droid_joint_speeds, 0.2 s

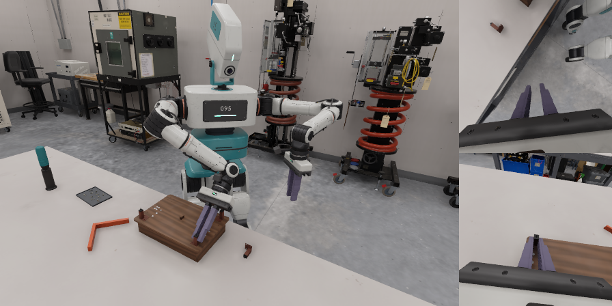R joints 97 11 -128 97 -125 90 142, 546 -188 89, 55 -54 -64, -71 -70 -1, 12. L joints 98 44 -101 103 -86 83 -33, 461 200 147, 0 -1 -100, -100 2 -1, 23. Torso joints 347. Base. Camera 1198 -280 687, -88 26 -40, 26 96 4

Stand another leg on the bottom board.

[-0.01, -0.01, 0.00, -0.02, 0.00, 0.01, 0.00, 0.80, 0.00, 0.00, 0.00, 0.00, 0.00, 0.00, 0.00, 0.82, 0.000, 0.000, 0.000, 0.00]
